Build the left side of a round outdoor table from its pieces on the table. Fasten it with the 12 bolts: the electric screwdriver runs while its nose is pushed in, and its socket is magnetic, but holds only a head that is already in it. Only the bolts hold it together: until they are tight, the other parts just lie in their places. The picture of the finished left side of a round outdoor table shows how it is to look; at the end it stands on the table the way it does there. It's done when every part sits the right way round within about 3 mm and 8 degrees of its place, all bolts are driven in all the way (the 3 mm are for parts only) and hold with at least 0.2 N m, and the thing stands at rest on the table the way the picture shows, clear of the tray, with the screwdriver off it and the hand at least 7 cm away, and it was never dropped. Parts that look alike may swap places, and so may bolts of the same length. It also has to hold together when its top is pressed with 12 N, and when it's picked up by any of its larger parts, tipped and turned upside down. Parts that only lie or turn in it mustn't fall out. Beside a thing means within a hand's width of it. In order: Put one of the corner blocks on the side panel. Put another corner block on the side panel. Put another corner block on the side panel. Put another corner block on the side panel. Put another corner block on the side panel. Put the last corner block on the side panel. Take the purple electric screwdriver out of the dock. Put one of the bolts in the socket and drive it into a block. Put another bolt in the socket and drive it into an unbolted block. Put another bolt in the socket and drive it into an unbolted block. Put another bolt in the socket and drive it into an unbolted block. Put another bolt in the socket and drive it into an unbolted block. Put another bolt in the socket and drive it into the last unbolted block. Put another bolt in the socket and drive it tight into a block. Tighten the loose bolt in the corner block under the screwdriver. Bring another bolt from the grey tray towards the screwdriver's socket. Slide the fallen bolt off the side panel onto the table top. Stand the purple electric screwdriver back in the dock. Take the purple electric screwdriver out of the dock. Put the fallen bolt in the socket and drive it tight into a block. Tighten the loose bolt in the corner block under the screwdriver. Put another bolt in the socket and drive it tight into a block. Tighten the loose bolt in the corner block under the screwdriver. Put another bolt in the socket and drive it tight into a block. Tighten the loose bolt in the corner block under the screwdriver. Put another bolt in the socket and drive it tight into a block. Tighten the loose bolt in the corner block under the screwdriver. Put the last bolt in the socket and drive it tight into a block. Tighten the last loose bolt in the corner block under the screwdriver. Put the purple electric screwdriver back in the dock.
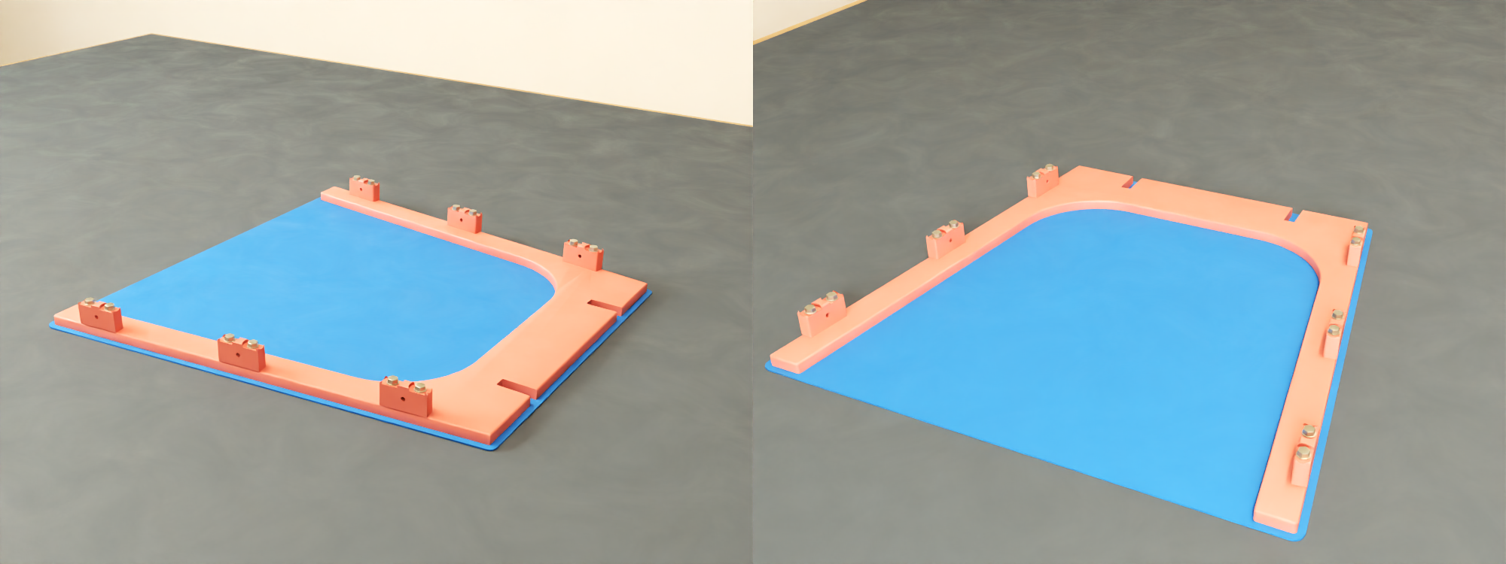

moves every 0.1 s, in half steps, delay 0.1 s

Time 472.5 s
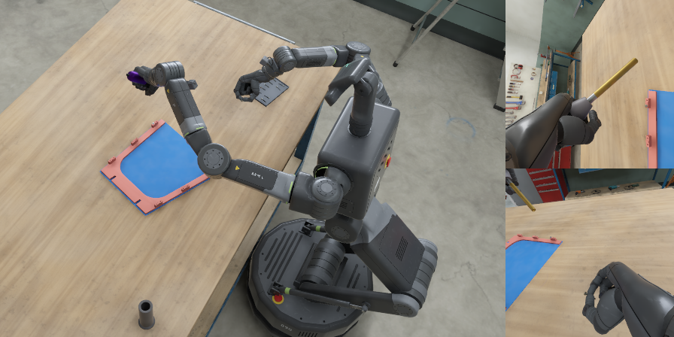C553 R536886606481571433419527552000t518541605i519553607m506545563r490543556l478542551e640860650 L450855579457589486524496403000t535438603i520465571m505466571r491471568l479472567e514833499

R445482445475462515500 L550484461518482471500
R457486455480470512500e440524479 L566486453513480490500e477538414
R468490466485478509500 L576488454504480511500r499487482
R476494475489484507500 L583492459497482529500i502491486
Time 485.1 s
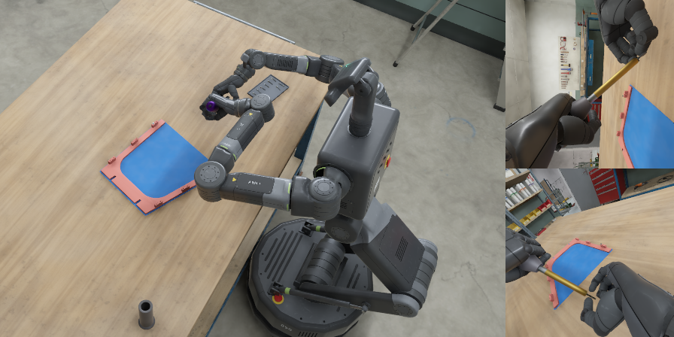C553 R520881590503549413403522509003t518534606i518561608m506543574r490540566l478539559e619870642 L501862563428562468556524421000t535438603i520465571m505466571r491471568l480472567e513847490

R527502546505516494500t501504498i501495498m500500499r500500499l501500499 L502468478492510506500m500489484
R544502559512528489500t501509495i502491495m500500497r500500497l501500497 L510468488484520513500e494466479
R563504575515542484500t501514493i502487493 L519478505475530521500
R575506582518550481500t501510495i502491495m500500497r500500497 L526490519469538526500
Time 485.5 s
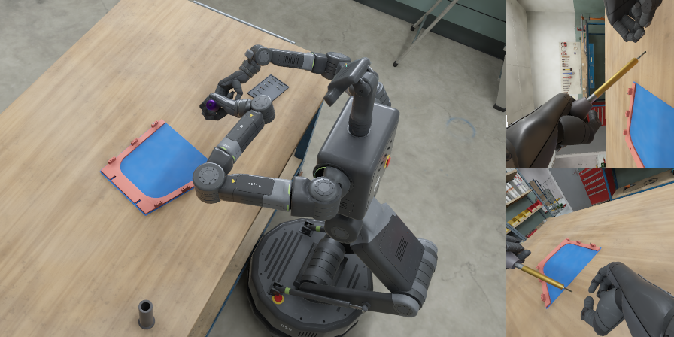C553 R524882599496552415405526519000t518537605i519557606m506543573r490540565l479539558e627867646 L501857560423557470549522416000t535438603i520465571m506466571r491471568l480472567e512843486

R581506584519552480500t500505498i500496499m500500497r500500497l500500498 L527498527464540528500
R581502584521554478500t499495503i499505504m500500502r500500502l500500502 L526498529464542528500
R580500583521554478500t499494503m500500504r500500502 L527498527466542526500l498489482
R578500582519554480500i499505503m500500502 L525498523467540525500e498468493
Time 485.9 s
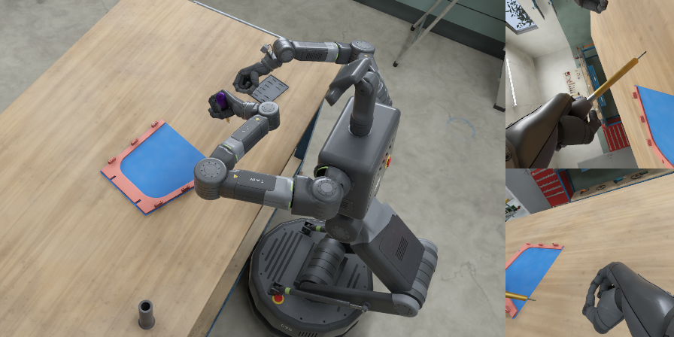C553 R539884617476564427423533554000t518541604i519553605m507543570r490540562l479539556e648856651 L505855566408534482522507403000t535438603i520465571m506466571r491471568l480472567e511837486

R576502580519554480500m500500502r500500502l500500502 L522496521471536523500i501491486
R576502580519554480500 L519498515476530519500
R575502579521554478500 L515498510481522513500
R575504579521554478500 L512498507487516510500
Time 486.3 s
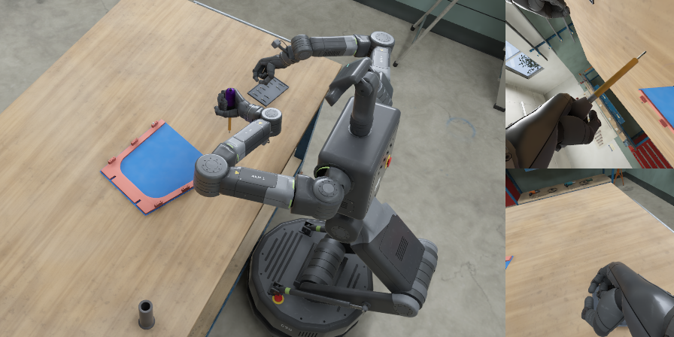C553 R552885632464576446449533580000t517536606i518558608m507543573r490540565l479539559e662845651 L509854571402518499500490401000t535438603i520465571m506466571r491471568l479472567e511832485

R572504579519554477500 L509496505491510505500
R571506581519554477500 L506498502496508502500
R571504584521554478500 Lr498487483
R572506582521554478500 L501496498498502499500l499489481
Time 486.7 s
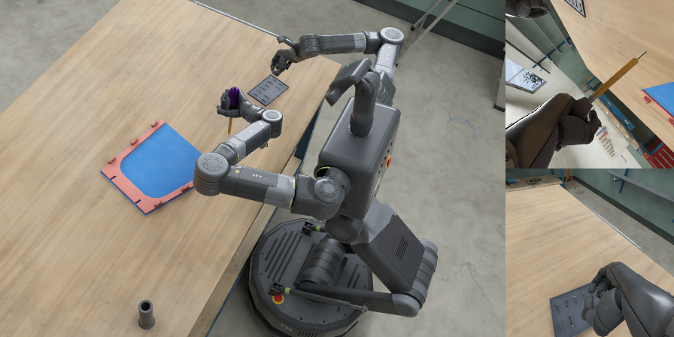C553 R568887652460588474491524597000t517536606i518558608m507543574r490540566l479539560e668839650 L511854573401511508490480402000t535438603i520465571m506466571r491471568l479472567e511830484

R572506582521556478500
R570508578518554478500
R561508571516548480500
R550506559514538483500
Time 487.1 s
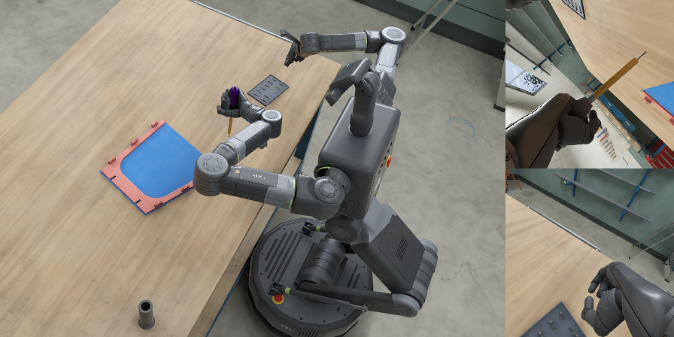C553 R581888667467594498525511596000t517536606i518558608m507543574r490540566l479539560e669838649 L511854573401511509489479403000t535438603i520465571m506466571r491470568l479472566e511830484

R539504544510530488500
R526502531508520491500
R518500520505514494500
R512500510504508495500
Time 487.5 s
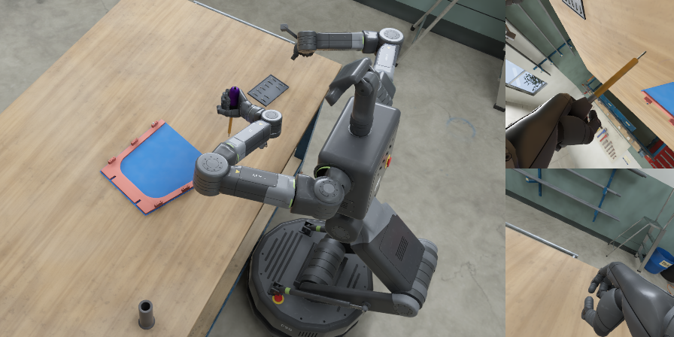C553 R592890680479597513550499587000t517536606i518558608m507543574r490540566l479539560e668840650 L511854573401511509489479403000t535438603i520465571m506466571r491470568l479472566e511830484

R507498504
R503496500501502498500 Li502492485r499487482
hold
hold
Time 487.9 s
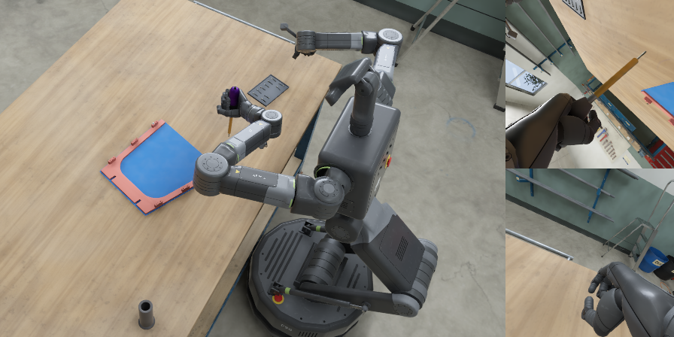C553 R593890682481597516553497584000t517536606i518558608m507543574r490540566l479539560e667841650 L511854573401511509489480403000t535438603i520465571m506466571r491470568l479472566e511830484

hold
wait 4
R501496498
Ll499489482 B500503500
Lr498487482 B500512500
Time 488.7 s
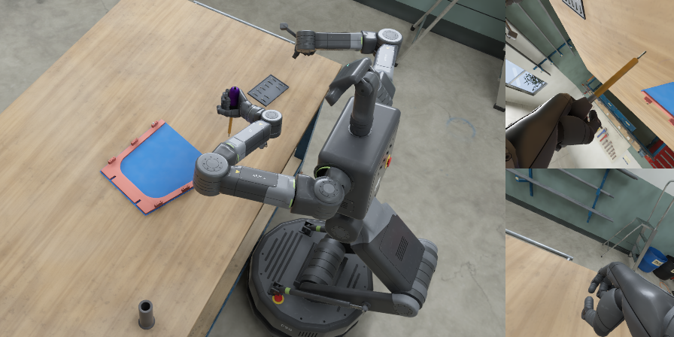C553 R593890682481597516554497584000t517536606i518558608m507543574r490540566l479539560e667841650 L511854573401511509489479403000t536438603i520465571m506466571r491470568l479472566e511830484

B499527500
R498492490 B498541500
Li501492485 B498552500
B499556500
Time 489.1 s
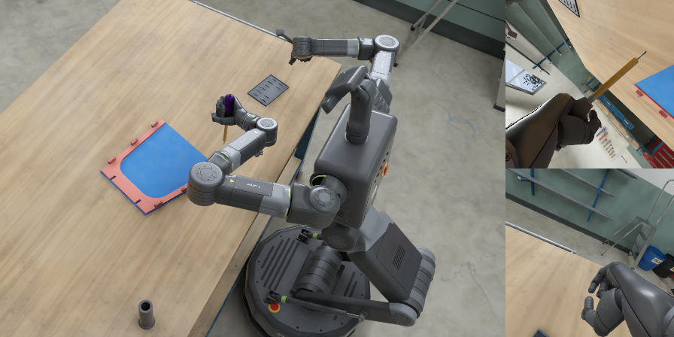C553 R588890670481597516553497584000t517536606i518558608m507543574r490540566l479539560e662841640 L506854561401511509489479403000t536438603i520465571m506466571r491471568l480472567e506830474

B499553500
B498545500
B499534500
B499519500
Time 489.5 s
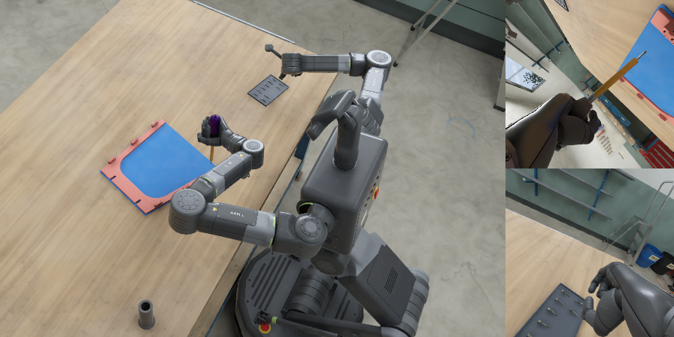C553 R578890649482597516554496584000t517536606i518558608m507543574r490540566l479539560e653841620 L496855540401511509489480403000t535438603i520465571m506466571r491471568l479472567e497830454

Ll498489482
hold
hold
hold
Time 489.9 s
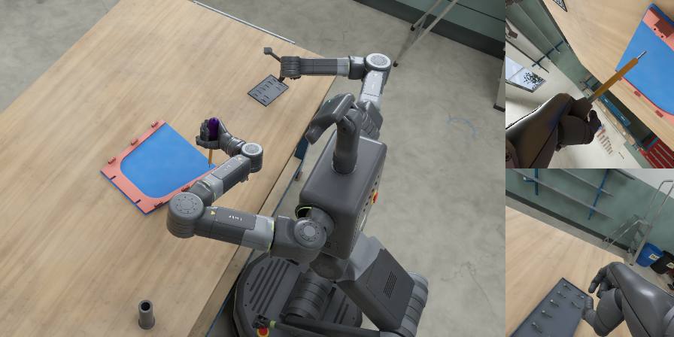C553 R578890648481597516554497584000t517536606i518558608m507543574r490540566l479539560e651841615 L496854539401511509489479403000t535438603i520465571m506466571r491471568l479472567e495830450

hold
hold
Ll499489482
hold
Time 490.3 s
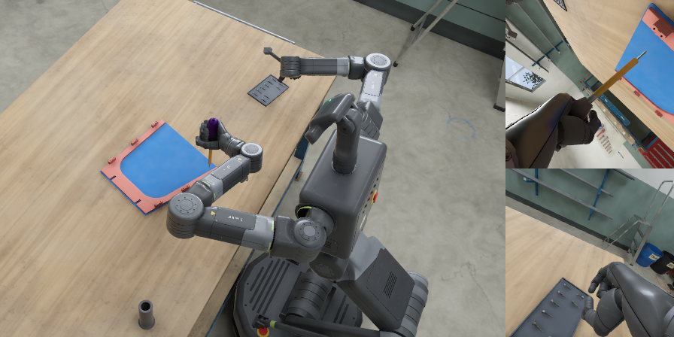C553 R577890647481597516554497584000t517536606i518558608m507543574r490540566l479539560e651841615 L495854538401511509489480403000t535438603i520465571m506466571r491471568l479472567e495830449

hold
hold
hold
hold
hold
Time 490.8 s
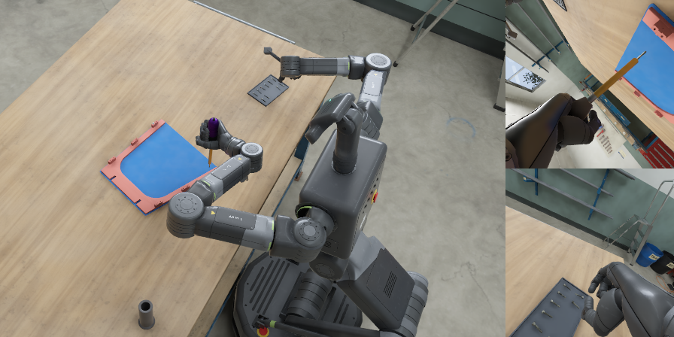C553 R578890647481597516554497584000t517536606i518558608m507543574r490540566l479539560e651841615 L496854539401511509489480403000t535438603i520465571m506466571r491471568l479472567e495830449

L501500498
L503508497
L504518498
L504524498
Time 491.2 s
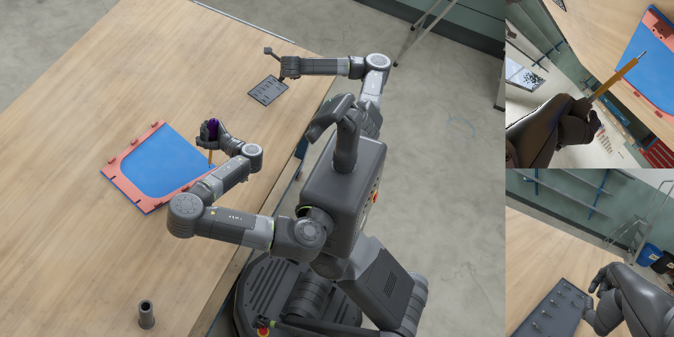C553 R578890647481597516554497584000t517536606i518558608m507543574r490540566l479539560e651841615 L496856539401511509489480403000t535438603i520465571m506466571r491471568l479472567e495830450

L504524498
L503516497r499487482
L503508497
L501504498
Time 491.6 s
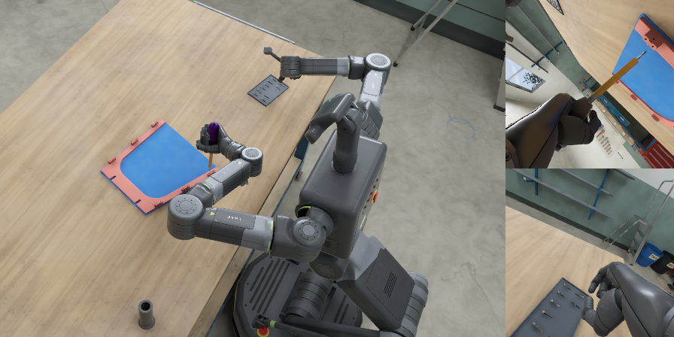C553 R578890647481597516554497584000t517536606i518558608m507543574r490540566l479539560e651841615 L496860539401511509489480403000t535438603i520465571m506466571r491470568l479472567e495834450

hold
L503498497
Lm499489485
hold
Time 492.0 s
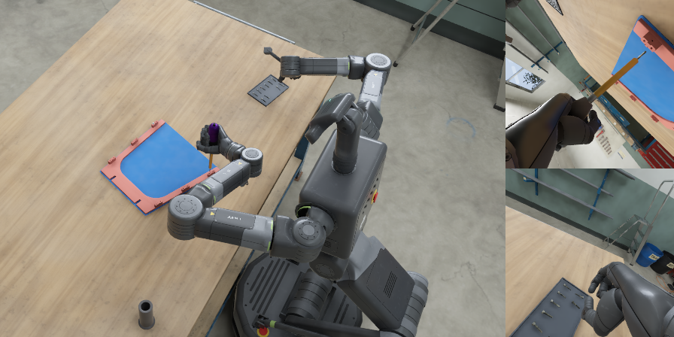C553 R578890647481597516554497584000t517536606i518558608m507543574r490540566l479539560e651841615 L496861539401511509489480403000t535438603i520465571m506466571r491470568l479472567e495834451

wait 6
Lm500489484
Li501491486
hold
hold
Lr498488481l499489481
hold
hold
hold
hold
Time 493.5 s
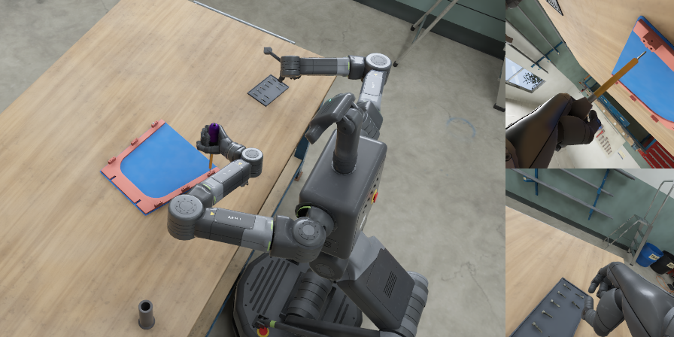C553 R578890647481597516554497584000t517536606i518558608m507543574r490540566l479539560e651841615 L496861539401511509489480403000t535438603i520465571m505466571r491471568l479472566e495834451

hold
hold
hold
Li501492485
Ll498489482
Lr499487482
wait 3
Ll499489482
hold
hold
L499498494
L499498492501500498500
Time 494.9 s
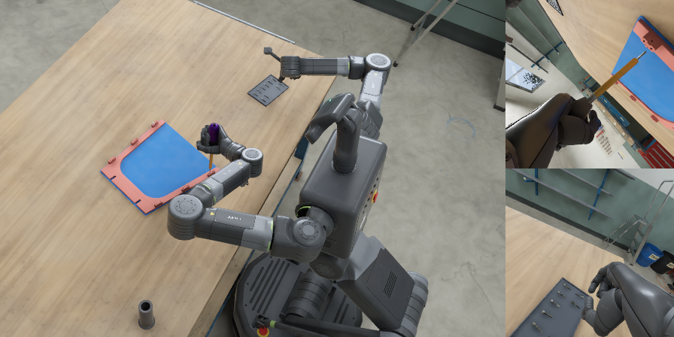C553 R578890647481597516554497584000t517536606i518558608m507543574r490540566l479539560e651841615 L496861539401511509489480403000t535438603i520465571m505466571r491471568l479472566e495834451

hold
Lm500490484
L503500497
L503502497
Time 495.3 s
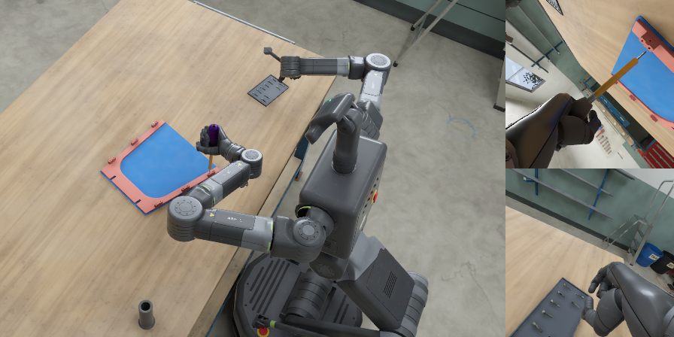C553 R578890647481597516554497584000t517536606i518558608m507543574r490540566l479539560e651841615 L496861538401511509489480403000t535438603i520465571m505466571r491471568l479472566e495835450

L501504498
L501504498
L501504498
L501504498
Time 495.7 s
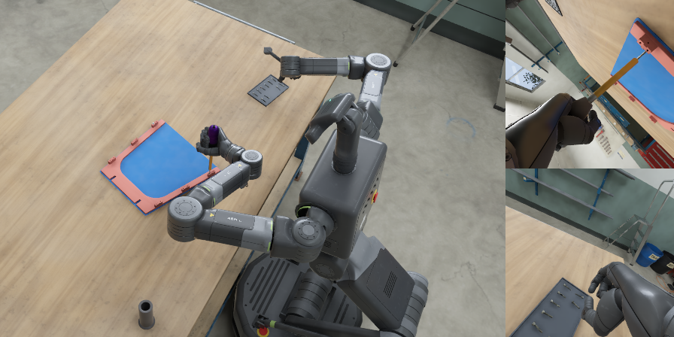C553 R578890647481597516554497584000t517536606i518558608m507543574r490540566l479539560e651841615 L496862538401511509489480403000t535438603i520465571m505466571r491471568l479472566e495835450

L501504498
L501504496
L501504496
L501496498
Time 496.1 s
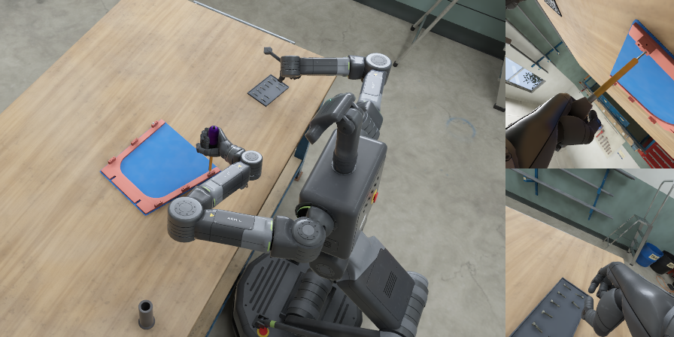C553 R578890647481597516554497584000t517536606i518558608m507543574r490540566l479539560e651841615 L496863538401511509489480403000t535438603i520465571m505466571r491471568l479472566e495836450

L501496498
hold
hold
Ll499489481
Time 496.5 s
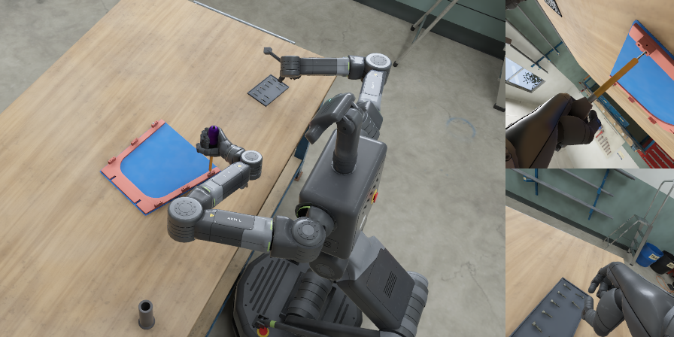C553 R578890647481597516554497584000t517536606i518558608m507543574r490540566l479539560e651841615 L496863538401511509489480403000t535438603i520465571m505466571r491471568l479472566e495836450

Li502492485
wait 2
L500498497
L498498499r498487482
L497500497
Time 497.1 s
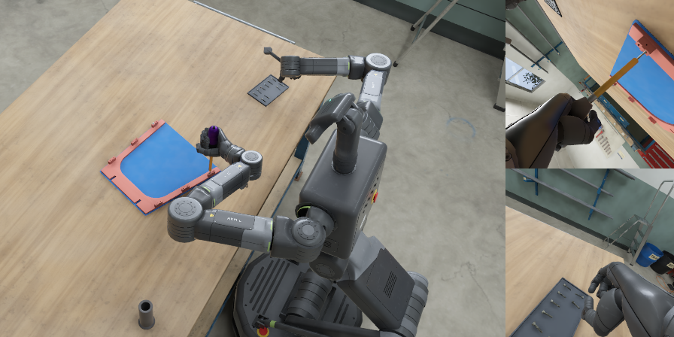C553 R578890647481597516554497584000t517536606i518558608m507543574r490540566l479539560e651841615 L496863538401511509489480403000t536438603i520465571m506466571r491471568l480472566e495836450

hold
L501500496502500501500
L502498494
hold
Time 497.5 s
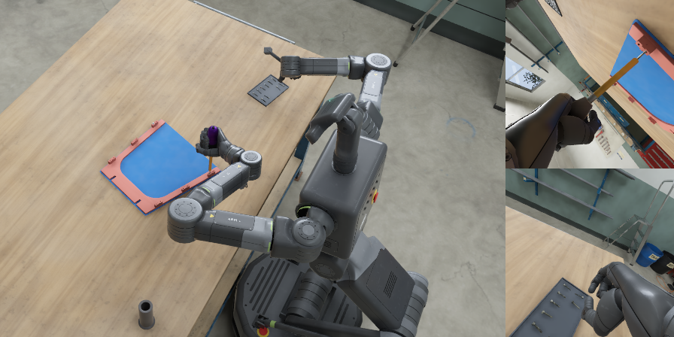C553 R578890647481597516554497584000t517536606i518558608m507543574r490540566l479539560e651841615 L496863538401511509489481403000t536438603i520465571m506466571r491471568l479472566e495837449

L503498497i501492486
L504498498
hold
L503498500
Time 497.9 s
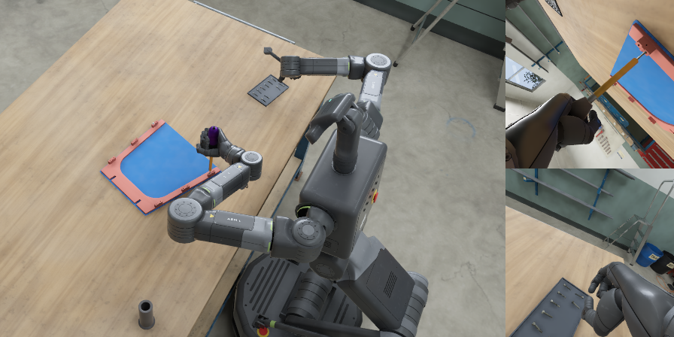C553 R578890647481597516554497584000t517536606i518558608m507543574r490540566l479539560e651841615 L496863538401511509489481402000t535438603i520465571m505466571r491471568l479472566e495837449

Ll499489482
L500500500
L498500499
hold
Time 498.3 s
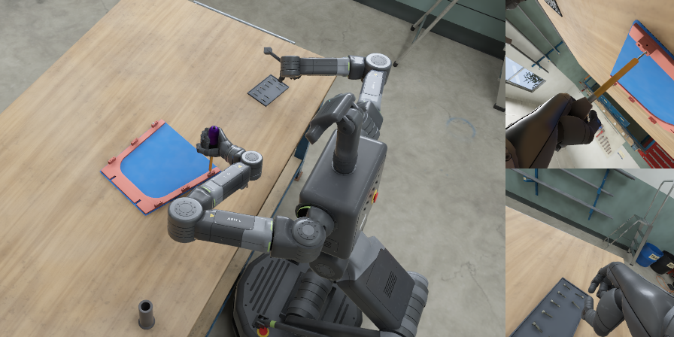C553 R578890647481597516554497584000t517536606i518558608m507543574r490540566l479539560e651841615 L496863538401511509489480403000t535438603i520465571m505466571r491471568l479472566e495837450

L499500494
hold
hold
Lr499487482
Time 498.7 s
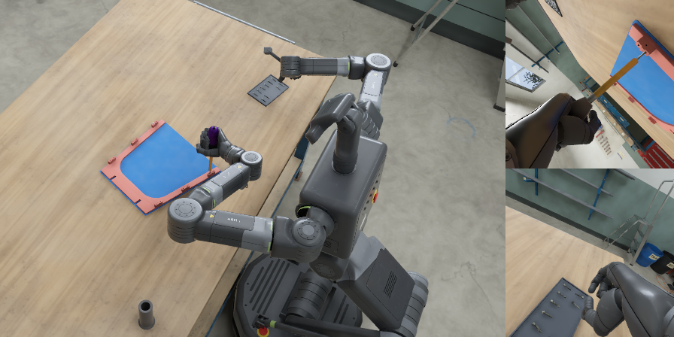C553 R578890647481597516554497584000t517536606i518558608m507543574r490540566l479539560e651841615 L496863538401511509489481403000t535438603i520465571m505466571r491471568l479472566e495837449

hold
Ll498489482
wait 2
Ll499489482
L501494498
L503490497
hold
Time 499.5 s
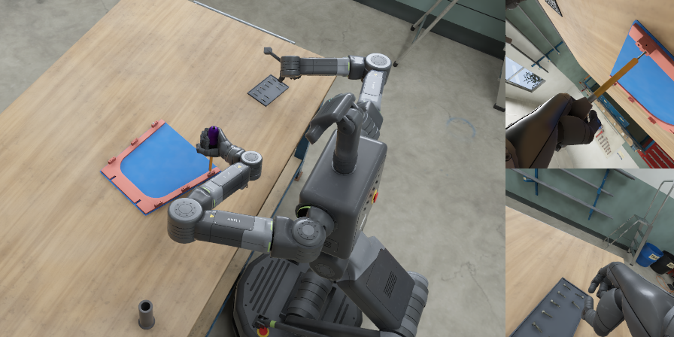C553 R578890647481597516554497584000t517536606i518558608m507543574r490540566l479539560e651841615 L496863538401511509489480403000t535438603i520465571m506466571r491471568l479472566e495837449

L503490497
hold
L500494497
hold
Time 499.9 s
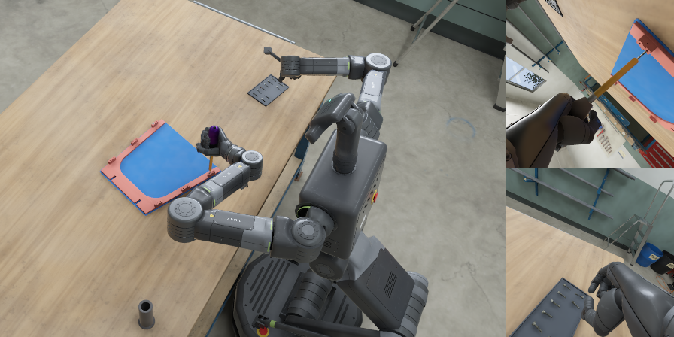C553 R578890647481597516554497584000t517536606i518558608m507543574r490540566l479539560e651841615 L497862538401510509489480403000t535438603i520465571m506466571r491471568l479472566e495836450

hold
hold
hold
hold
hold
Lr498487483
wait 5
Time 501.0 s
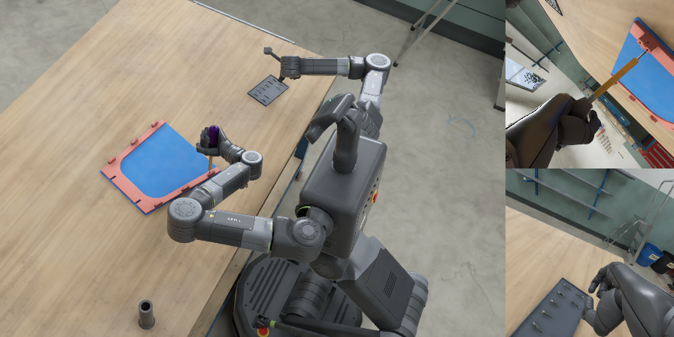C553 R578890647481597516554497584000t517536606i518558608m507543574r490540566l479539560e651841615 L496862538401510509489480403000t535438603i520465571m506466571r491471568l479472566e495836449

hold
L501498498500500497500
hold
Lr499487482
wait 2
L501498498
L501502498
L501504498
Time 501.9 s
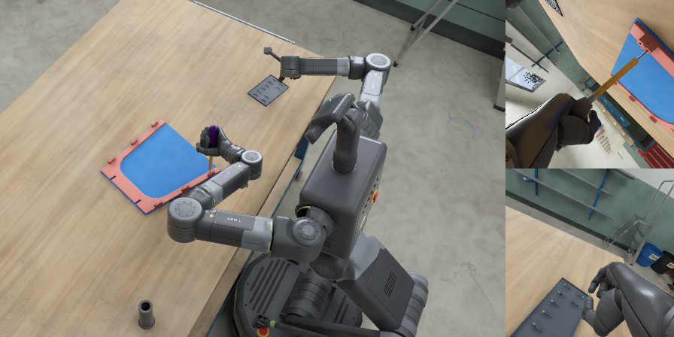C553 R578890647481597516554497584000t517536606i518558608m507543574r490540566l479539560e651841615 L496862538401511509489480403000t535438603i520465571m506466571r491471568l479472566e495836450

L500504497
L500502497
L500504497
L501496498
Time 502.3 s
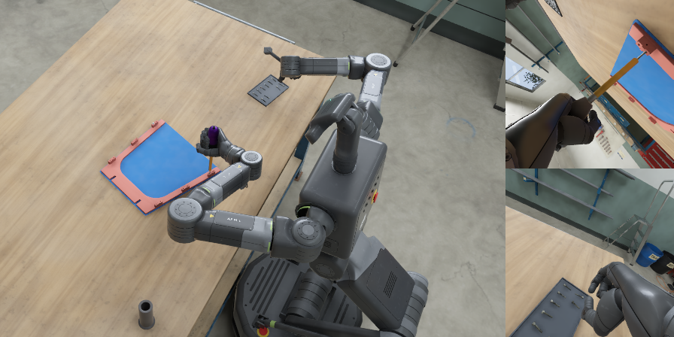C553 R578890647481597516554497584000t517536606i518558608m507543574r490540566l479539560e651841615 L496863538401511509489480403000t535438603i520465571m506466571r491471568l479472566e495837450

hold
Ll499489482
hold
L501496496
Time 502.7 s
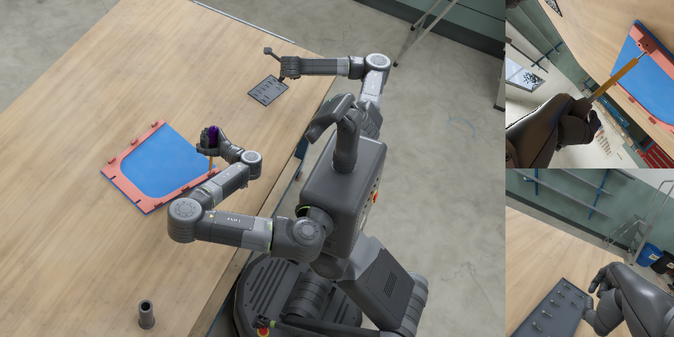C553 R578890647481597516554497584000t517536606i518558608m507543574r490540566l479539560e651841615 L496863538401511509489480403000t535438603i520465571m506466571r491471568l479472566e495837450

hold
hold
hold
L500498497
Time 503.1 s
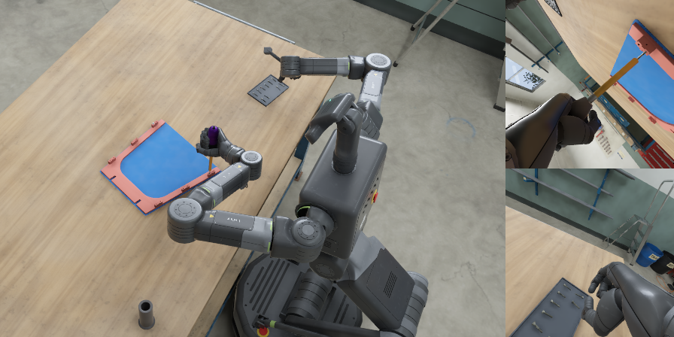C553 R578890647481597516554497584000t517536606i518558608m507543574r490540566l479539560e651841615 L496863538401511509489480403000t535438603i520465571m506466571r491471568l479472566e495837450

L498498499
hold
L500498497
L501498496r498487482
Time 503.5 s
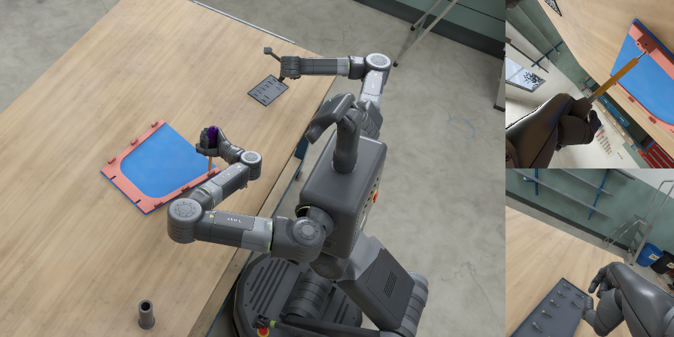C553 R578890647481597516554497584000t517536606i518558608m507543574r490540566l479539560e651841615 L496863538401511509489480403000t535438603i520465571m506466571r491471568l479472566e495837449

L502498494
L504498495
hold
L504496498i501492485
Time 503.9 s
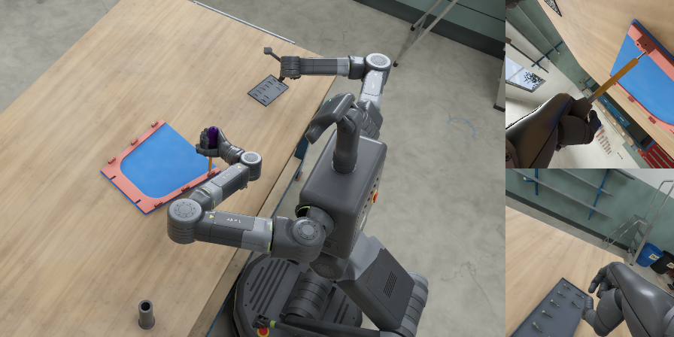C553 R578890647481597516554497584000t517536606i518558608m507543574r490540566l479539560e651841615 L496864538401511509489480403000t535438603i520465571m506466571r491471568l479472566e495837449

L503496500
L502496501
hold
hold
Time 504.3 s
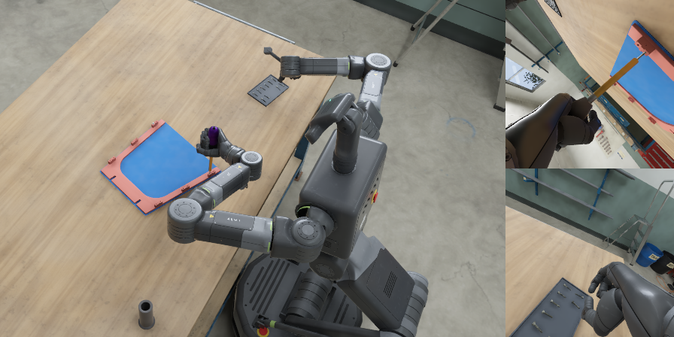C553 R578890647481597516554497584000t517536606i518558608m507543574r490540566l479539560e651841615 L496864538401511509489480403000t535438603i520465571m506466571r491471568l479472566e495837450

L498496499
L500496497
hold
L501496496
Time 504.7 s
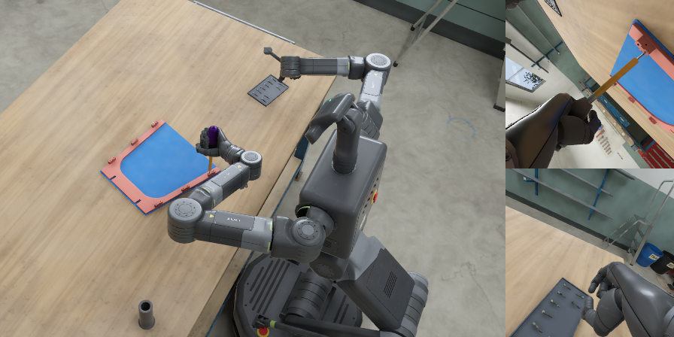C553 R578890647481597516554497584000t517536606i518558608m507543574r490540566l479539560e651841615 L496864538401511509489480403000t535438603i520465571m506466571r491471568l479472566e495837450

hold
hold
hold
hold
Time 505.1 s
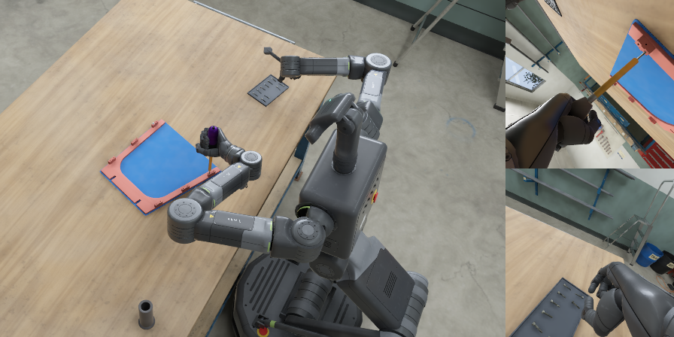C553 R578890647481597516554497584000t517536606i518558608m507543574r490540566l479539560e651841615 L496863538401511509489480403000t535438603i520465571m506466571r491471568l479472566e495837450

Lr499487482
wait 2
L501498496
L500500497
L501504498
L501504498
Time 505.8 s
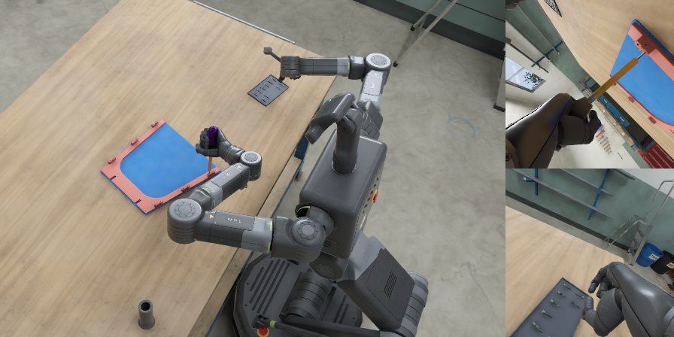C553 R578890647481597516554497584000t517536606i518558608m507543574r490540566l479539560e651841615 L496864538401511509489480403000t535438603i520465571m506466571r491471568l479472566e495837449

L503504497
L501504496
L503504497
L501504498
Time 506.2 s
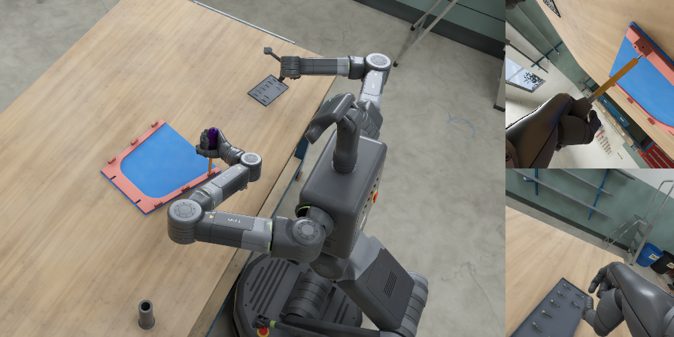C553 R578890647481597516554497584000t517536606i518558608m507543574r490540566l479539560e651841615 L496865538401511509489480403000t535438603i520465571m506466571r491471568l479472566e495838450

L501504498
L503502497
L503500497
L503500497
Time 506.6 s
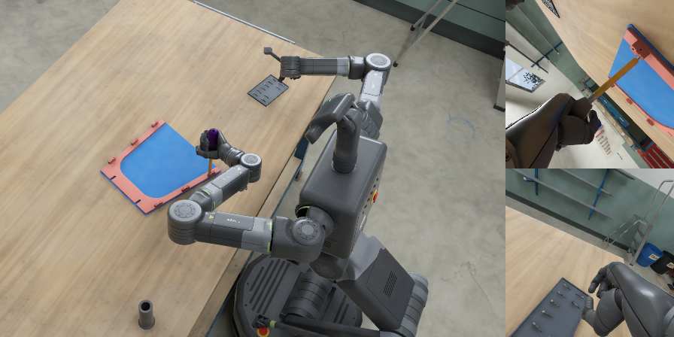C553 R578890647481597516554497584000t517536606i518558608m507543574r490540566l479539560e651841615 L496867538401511509489480403000t535438603i520465571m506466571r491471568l479472566e495839450

hold
L501500498
L503502497
L503504497
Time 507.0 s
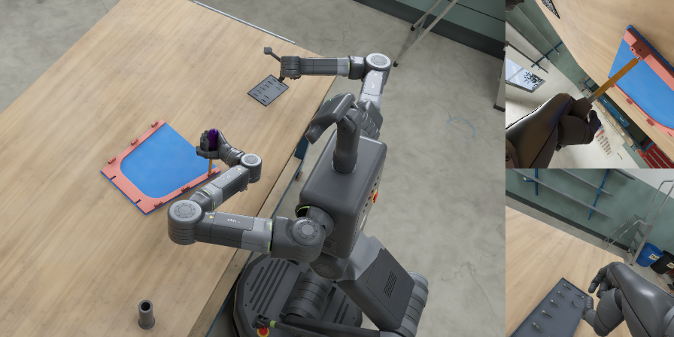C553 R578890647481597516554497584000t517536606i518558608m507543574r490540566l479539560e651841615 L496867538401511509489480403000t535438603i520465571m505466571r491471568l479472566e495840450

L501496498
L501496498r498487482
hold
Li501491486
